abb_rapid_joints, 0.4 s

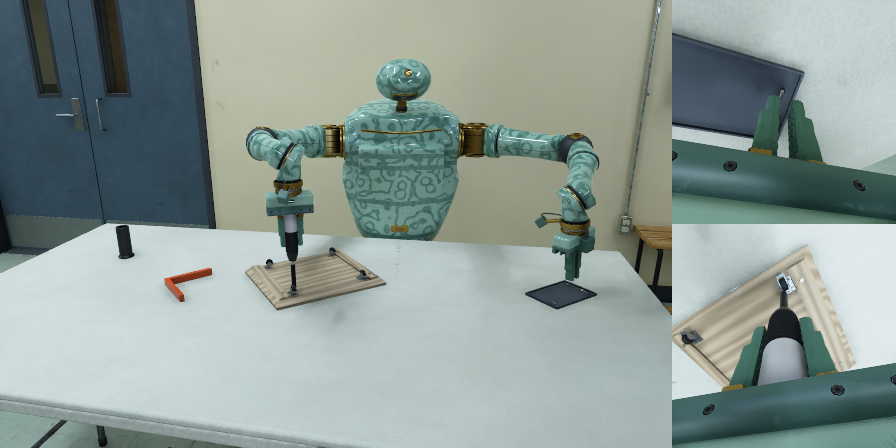R joints 113 36 -97 66 -119 111 -21, 643 -282 155, 0 1 -100, 27 -96 -1, 31. L joints 106 58 -106 82 -120 97 -147, 553 429 38, -6 9 -99, -62 78 11, 11. Torso joints 202. Base. Camera 1825 -62 578, -95 -9 -30, -8 100 -2
T_ROB_R: MoveAbsJ [113.3,36.1,-97.1,66.3,-118.6,110.7,-21.2], vmax, fine, tool0;
T_ROB_R: g_MoveTo 31.0;
T_ROB_L: MoveAbsJ [106.3,58.2,-106.2,82.0,-120.0,97.4,-147.0], vmax, fine, tool0;
T_ROB_L: g_MoveTo 10.6;
Set_torso [202.1];
Set_base [0.0,0.0,0.0];

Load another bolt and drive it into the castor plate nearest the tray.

T_ROB_R: MoveAbsJ [112.8,36.0,-97.3,66.1,-118.8,110.4,-21.1], vmax, fine, tool0;
T_ROB_R: g_MoveTo 0.8;
T_ROB_L: MoveAbsJ [105.6,58.6,-106.2,83.1,-120.2,96.5,-146.5], vmax, fine, tool0;
